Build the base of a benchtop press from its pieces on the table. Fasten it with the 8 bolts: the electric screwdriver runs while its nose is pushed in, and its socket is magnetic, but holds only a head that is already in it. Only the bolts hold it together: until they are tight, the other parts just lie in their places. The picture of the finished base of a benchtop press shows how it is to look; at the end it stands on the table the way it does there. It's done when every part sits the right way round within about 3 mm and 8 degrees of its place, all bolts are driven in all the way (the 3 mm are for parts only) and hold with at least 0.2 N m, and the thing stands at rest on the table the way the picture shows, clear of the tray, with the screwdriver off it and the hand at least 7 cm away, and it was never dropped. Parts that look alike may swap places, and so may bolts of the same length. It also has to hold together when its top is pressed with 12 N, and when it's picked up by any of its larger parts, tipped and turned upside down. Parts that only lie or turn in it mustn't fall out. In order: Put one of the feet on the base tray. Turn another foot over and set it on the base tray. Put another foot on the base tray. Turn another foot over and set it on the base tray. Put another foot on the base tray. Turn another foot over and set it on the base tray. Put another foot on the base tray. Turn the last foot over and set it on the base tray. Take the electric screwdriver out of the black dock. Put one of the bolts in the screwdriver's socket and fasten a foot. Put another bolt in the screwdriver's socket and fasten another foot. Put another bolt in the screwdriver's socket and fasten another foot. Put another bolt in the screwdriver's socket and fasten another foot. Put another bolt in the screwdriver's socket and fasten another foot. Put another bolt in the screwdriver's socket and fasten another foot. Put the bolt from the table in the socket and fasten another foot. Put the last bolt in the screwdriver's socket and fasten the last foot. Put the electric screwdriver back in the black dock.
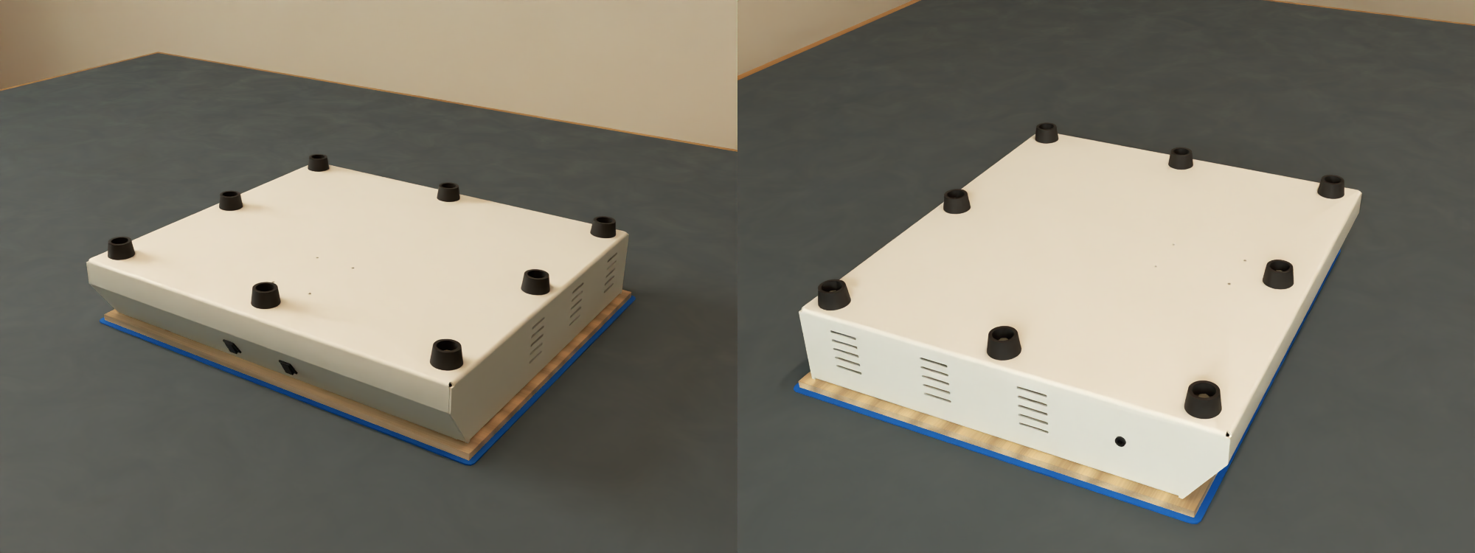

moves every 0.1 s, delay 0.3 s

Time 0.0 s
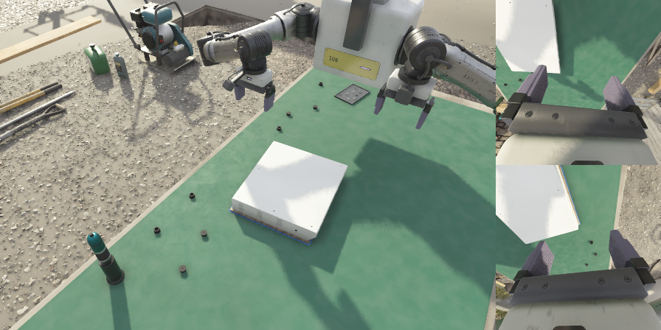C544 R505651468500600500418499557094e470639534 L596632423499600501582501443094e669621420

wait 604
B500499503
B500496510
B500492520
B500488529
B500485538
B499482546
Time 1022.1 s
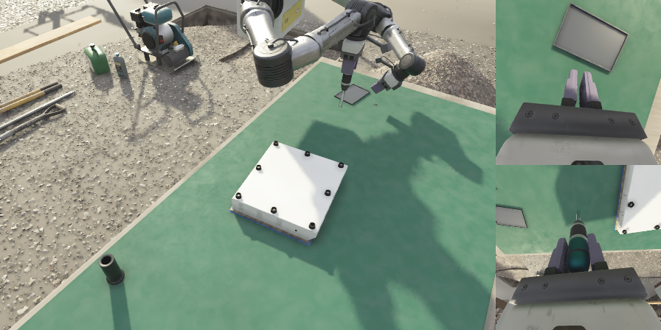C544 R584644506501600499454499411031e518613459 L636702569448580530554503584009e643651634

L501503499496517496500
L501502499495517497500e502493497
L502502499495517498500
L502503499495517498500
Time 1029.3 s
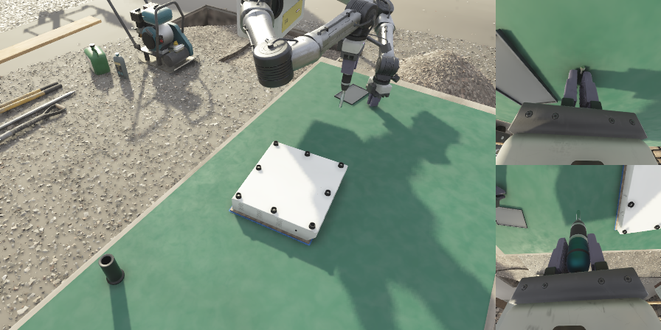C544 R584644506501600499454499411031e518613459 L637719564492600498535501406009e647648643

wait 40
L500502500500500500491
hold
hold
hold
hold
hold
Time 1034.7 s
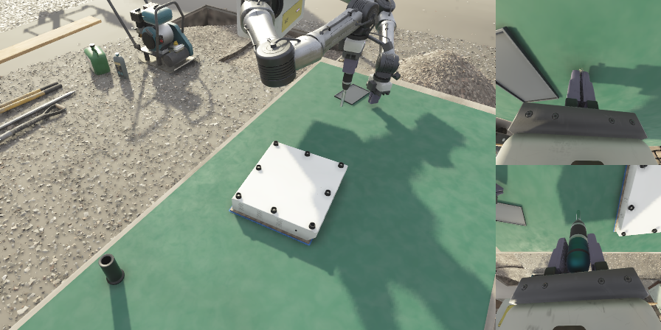C544 R586644507501600499461499408031e521613460 L637715563495600498533500406002e648645642

R513500510500485500500 L499494495501512487500
R513500511500484500500 L499494495501511488500
R513499511500484500500 L498494494500512487500
R513499511500485500500 L499493494499512487500
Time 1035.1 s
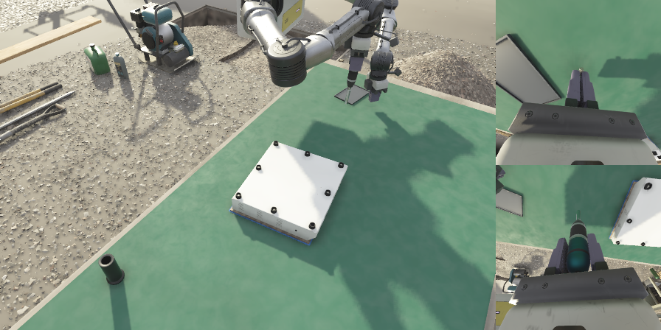C544 R591644512501600499481499402031e528613461 L636711562512599500517498401002e648640638

R513500511500485500500 L498493495499511487500
R513500511500484500500 L498493494499512487500
R513500511500484500500 L498493494498512487500
R513500510500485499500 L498493494497512487500
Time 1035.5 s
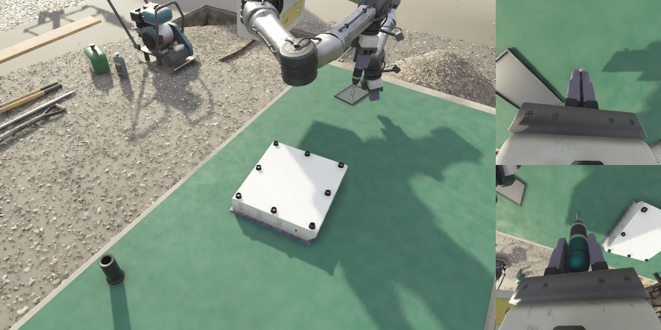C544 R597644517501600499505499400031e536614463 L636708559531595497499497400002e648637633

R514499510500485499500 L498494494496512487500
R513499510500484500500 L498494493496511488500
R513499510500484500500 L498493493496511488500
R513500511500485500500 L498492493496512488500
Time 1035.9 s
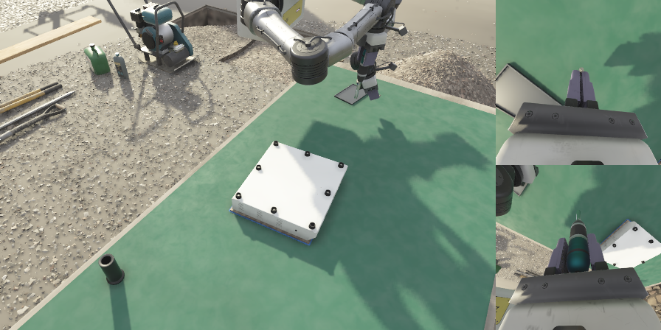C544 R602645521501600500529499404031e544615466 L635705557548587487480497402002e648634630

R513500512500485500500 L497492493495512488500
R513499511500484500500 L497493493494512488500
R513499510500484500500 L496493493494512488500e500495495
R513499511500485500500e514498508 L496492492493512489500
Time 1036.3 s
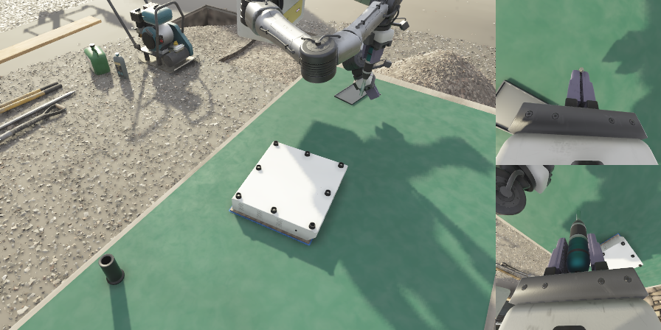C544 R608645526501600500551499414031e551615469 L634702553560575473462496407002e648632628

R513499511500485500500 L497492492493511489500
R513500510500484500500 L497493493493511490500
R513501510500484500500 L496493493492512490500
R513499511500485499500 L496492493491512490500
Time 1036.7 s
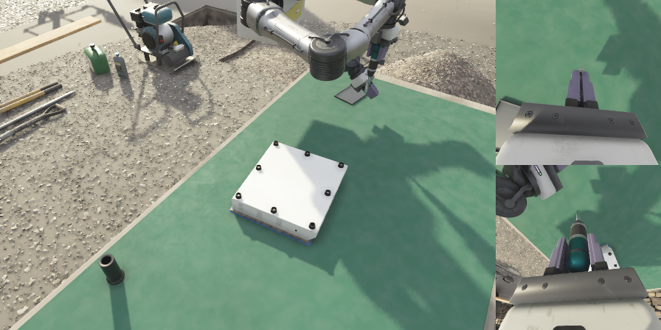C544 R613645531501600500570500429031e558615473 L632698550566560455446497416002e648630626

R513498511500485499500 L496493494492511491500e502508507
R513499510500484500500e513498509 L496493494493510492500e502513512
R512499510500485500500 L497494496494508493500
R512499511500485500500 L498495496495506495500e500506506
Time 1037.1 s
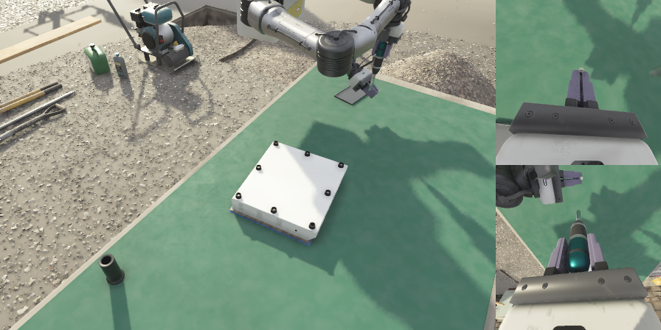C544 R619645536501600501585500447031e564615478 L631695547564544437431497427002e648629626

R512500510500485500500 L498498497497504497500
R511499509500488500500 L499499499498502498500e500505504
R509499507500490500500
R506500504500492500500
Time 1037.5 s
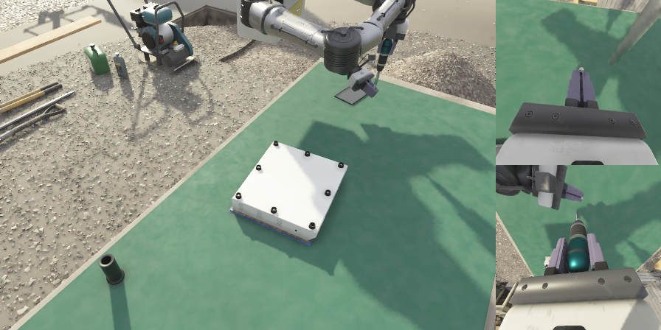C544 R624645541501600501595500469031e569615482 L629693545560531426423499437002e648633630

R504500503500495500500
R502499501500498500500
R501499500
hold
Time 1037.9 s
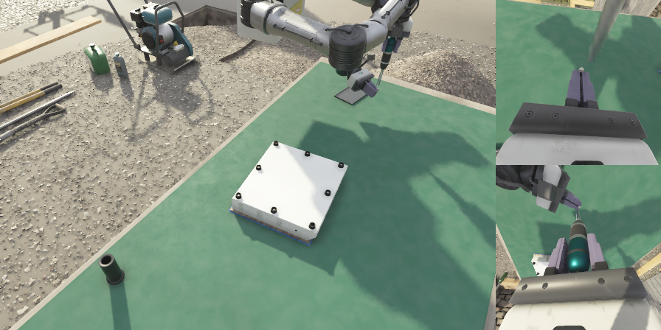C544 R628645544500600501599500485031e573614486 L629692545559529425421499438002e648635631

hold
hold
hold
hold
R500499500
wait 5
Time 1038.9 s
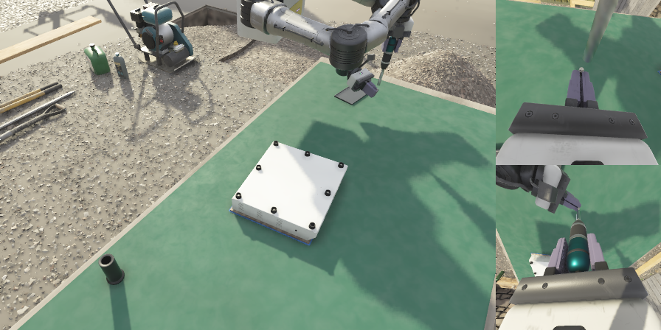C544 R629645544500600501599500487031e573614486 L629692545559529425421499438002e648635631

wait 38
R501502500
R501506501
R501507501
R501506500
R501504500
R500503500
R500502500
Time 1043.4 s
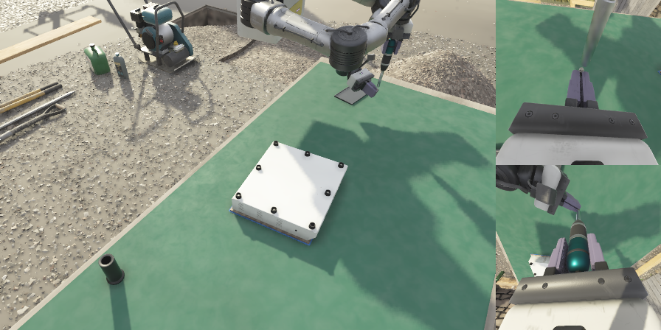C544 R629648545500600501599500487031e574616486 L629692545559529425421499438002e648635631

R500502500
hold
R500501500
R500501499
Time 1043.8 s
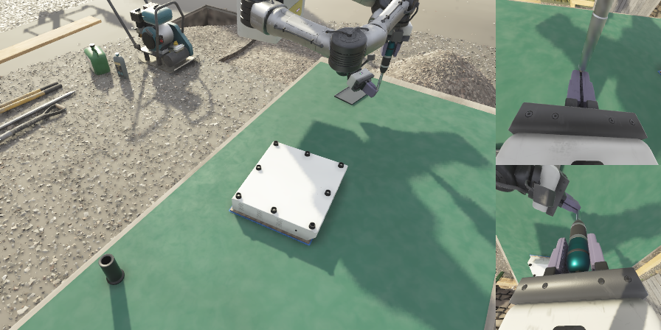C544 R629649545500600501599500487031e573617486 L629692545559529425421499438002e648635631

R500501499 L500499500
R500501500500504500500
R500501500500509500500
R500500500500513500500
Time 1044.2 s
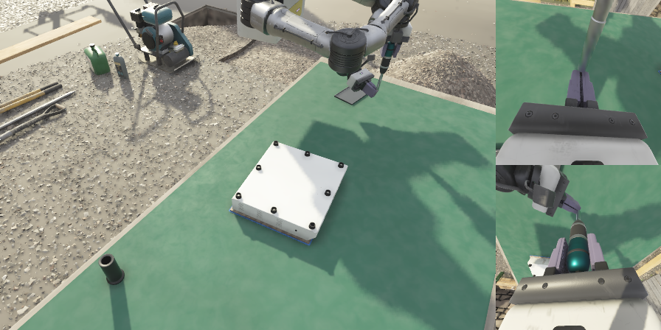C544 R629650545500600501599500487031e573617486 L629692545559529425421499438002e648635631

R500500500500517500500
R500500500500519500500
R500501500500519500500
R500501500500519500500
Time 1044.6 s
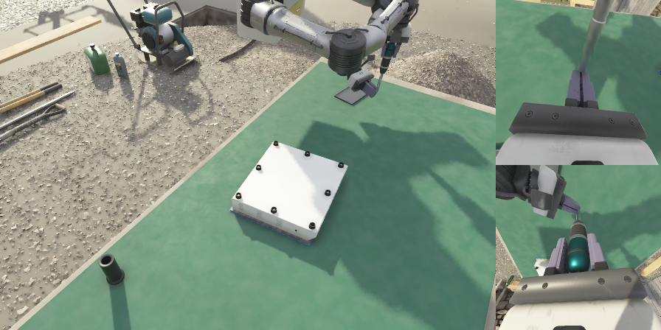C544 R629650545500600501597500475031e573618486 L629692545559529425421499438002e648635631

R501501500500519500500
R501500500500519500500e500498500
R500500500500519500500
R500501500500519500500
